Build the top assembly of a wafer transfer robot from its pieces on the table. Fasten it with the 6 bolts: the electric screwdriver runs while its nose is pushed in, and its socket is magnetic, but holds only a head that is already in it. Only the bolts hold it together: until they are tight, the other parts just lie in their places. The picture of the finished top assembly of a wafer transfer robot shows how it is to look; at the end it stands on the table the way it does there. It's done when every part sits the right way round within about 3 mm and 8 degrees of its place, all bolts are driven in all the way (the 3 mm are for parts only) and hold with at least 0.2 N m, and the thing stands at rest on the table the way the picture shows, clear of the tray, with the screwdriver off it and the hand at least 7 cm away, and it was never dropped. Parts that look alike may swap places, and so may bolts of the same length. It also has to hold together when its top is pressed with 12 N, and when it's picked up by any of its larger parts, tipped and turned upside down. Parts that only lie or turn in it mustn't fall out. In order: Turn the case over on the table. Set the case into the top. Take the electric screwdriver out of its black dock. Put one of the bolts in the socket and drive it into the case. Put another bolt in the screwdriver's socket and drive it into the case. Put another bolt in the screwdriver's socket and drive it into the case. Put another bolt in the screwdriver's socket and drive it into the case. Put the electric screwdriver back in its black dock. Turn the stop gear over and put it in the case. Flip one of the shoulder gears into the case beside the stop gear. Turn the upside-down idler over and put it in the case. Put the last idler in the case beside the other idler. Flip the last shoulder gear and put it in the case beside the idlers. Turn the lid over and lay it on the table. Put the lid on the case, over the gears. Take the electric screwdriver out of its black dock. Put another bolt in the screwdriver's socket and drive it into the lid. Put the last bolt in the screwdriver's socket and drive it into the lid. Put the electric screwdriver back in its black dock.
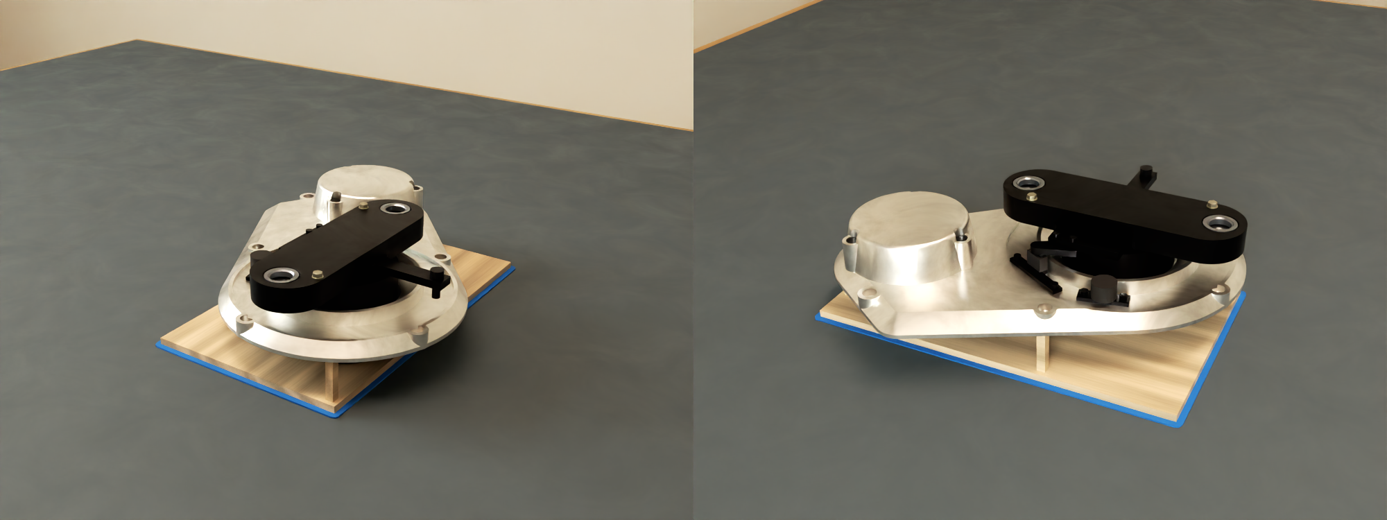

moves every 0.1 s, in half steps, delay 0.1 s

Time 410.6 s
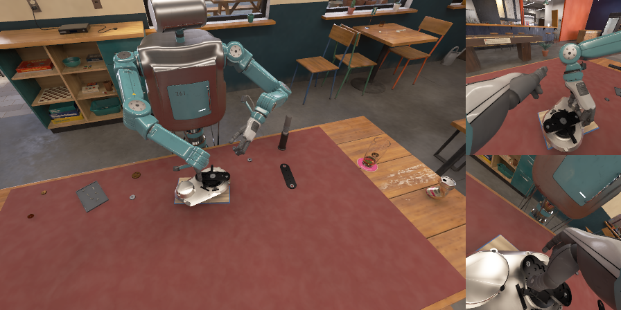C545 R465686409500600500496500600042t515507624i515586625m506544574e413615416 L503650417430571498495498600000t564405580i523420605m505416611e563641506

L558446553497490538500e522478594
L561456557495488538500
L563466562495488538500e497490604
L565474566495486536500e473516602
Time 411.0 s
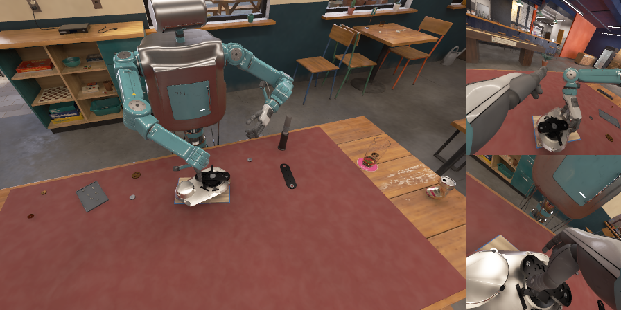C545 R465686409500600500496500600042t515507624i515586625m506544574e413615416 L514637428414550489487500599000t564405580i523420605m505416611e568635526

L568482568493484534500
L572492570493478532500
L576498573493474530500
L576502575492472525500
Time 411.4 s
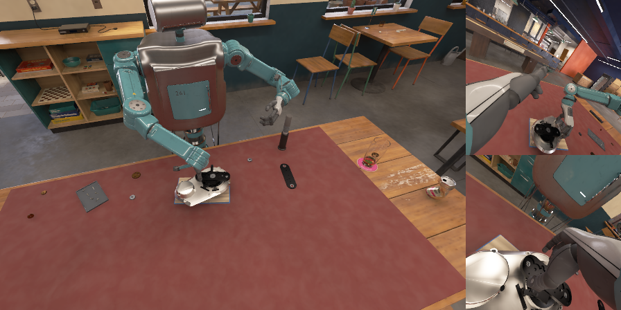C545 R465686409500600500496500600042t515507624i515586625m506544574e413614417 L528632442407526475474501597000t564405580i523420605m505416611e559641546

L574508573492470523500
L572514570492470523500
L570520570494468522500
L570526570494466518500
